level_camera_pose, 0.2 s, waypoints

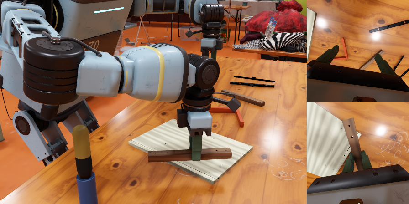R 97 389 637, 0 100 0, 6 0 -100, 22. L 216 313 1145, 0 100 1, 41 -1 91, 110. Base. Camera 471, -1 37 93, 100 2 0
R524597409500600500506500400022 L554578536500600501541499591110 B500500500

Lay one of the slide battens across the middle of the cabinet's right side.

R528597421500600500527500404000
